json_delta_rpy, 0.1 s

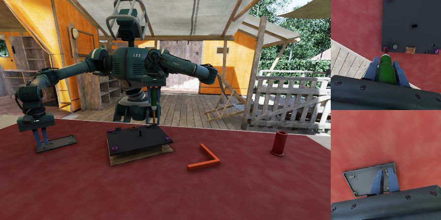R 559 -229 37, 0 1 -100, 71 -70 0, 12. L 340 207 188, -1 0 -100, 34 -94 0, 34. Base. Camera 1069 346 370, -95 -11 -30, -12 99 2

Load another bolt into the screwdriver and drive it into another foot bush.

{"left": {"grip": 0.00}}
